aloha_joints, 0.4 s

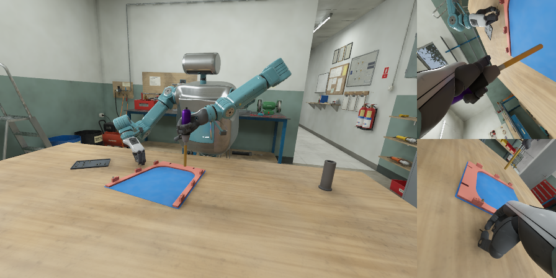R joints 48 22 -28 92 62 -84 -32, 540 -117 0, -8 5 -100, 39 92 1, 0, tips 18 37 107, 18 58 108, 6 43 74. L joints 141 43 -146 112 139 18 -105, 652 169 208, 93 0 -36, 2 100 4, 0, tips 66 -96 79, 21 -30 75, 5 -27 62. Torso joints 188. Base. Camera 1193 523 353, -89 -39 -24, -41 91 4
[2.467, 0.748, -2.556, 1.946, 2.422, 0.319, -1.832, 0.00, 0.066, -0.096, 0.079, 0.021, -0.030, 0.075, 0.005, -0.027, 0.062, 0.845, 0.388, -0.485, 1.608, 1.077, -1.470, -0.567, 0.00, 0.018, 0.037, 0.107, 0.018, 0.058, 0.108, 0.006, 0.043, 0.074, 0.188, 0.000, 0.000, 0.000]

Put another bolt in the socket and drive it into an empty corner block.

[2.471, 0.747, -2.557, 1.946, 2.426, 0.313, -1.830, 0.00, 0.065, -0.095, 0.080, 0.022, -0.030, 0.067, 0.006, -0.032, 0.057, 0.836, 0.388, -0.487, 1.603, 1.074, -1.460, -0.575, 0.00, 0.017, 0.037, 0.106, 0.018, 0.057, 0.108, 0.006, 0.043, 0.074, 0.189, 0.000, 0.000, 0.000]
